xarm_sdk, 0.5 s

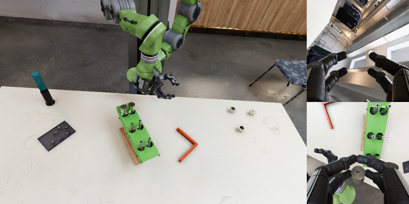R 561 19 1056, 0 0 -100, 53 -85 0, 0, tips 18 -8 142, 18 4 140, -18 20 146, -18 -20 146. L 477 137 983, 62 75 23, -58 24 78, 42, tips 18 29 146, 18 -29 147, -18 -29 146, -18 29 146. Base. Camera 1100 17 1591, -66 4 -75, -2 100 7
right.set_servo_cartesian([560.7, 19.2, 1055.9, -180.0, -0.1, 32.2])
right.set_gripper_position(0)
right.move_thumb(18.4, -7.6, 141.8)
right.move_index(18.4, 4.3, 140.2)
right.move_middle(-18.4, 20.3, 146.0)
right.move_ring(-18.4, -20.0, 146.1)
left.set_servo_cartesian([477.5, 136.8, 982.7, 73.4, 35.7, 130.9])
left.set_gripper_position(282)
left.move_thumb(18.4, 29.0, 146.5)
left.move_index(18.4, -28.8, 146.6)
left.move_middle(-18.4, -29.0, 146.3)
left.move_ring(-18.4, 29.1, 146.4)
base.move(0.0, 0.0, 0.0)

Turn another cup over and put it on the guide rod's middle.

right.set_servo_cartesian([616.9, 27.5, 1054.3, -189.1, -7.8, 20.3])
right.move_thumb(18.4, -3.6, 139.8)
right.move_index(18.4, -1.9, 137.4)
right.move_middle(-18.4, -4.4, 135.1)
right.move_ring(-18.4, 4.5, 135.1)
left.set_servo_cartesian([434.9, 246.1, 939.6, 100.6, 29.5, 171.0])
left.move_thumb(18.4, 29.5, 146.4)
left.move_index(18.4, -28.6, 146.8)
left.move_middle(-18.4, -29.6, 146.4)
left.move_ring(-18.4, 29.5, 146.5)
